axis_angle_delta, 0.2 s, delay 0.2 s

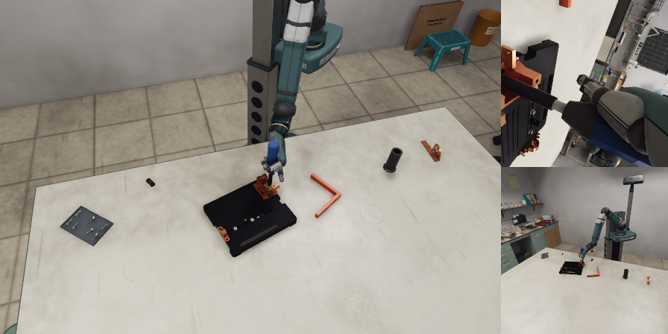R 226 -623 144, -35 -84 -43, 93 -38 -1, 0, tips 66 96 79, 21 36 83, 5 31 73. Base. Camera 612 -1255 1047, -36 54 -76, 83 56 0

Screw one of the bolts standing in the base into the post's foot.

position: 0.0 0.1 -0.1; rotation: 0.96 -0.29 -0.01 0.3; thumb: -0.2 0.0 0.1; index: 0.1 0.0 -1.1; middle: 0.1 0.4 -1.0
base: 0.0 0.0 0.0
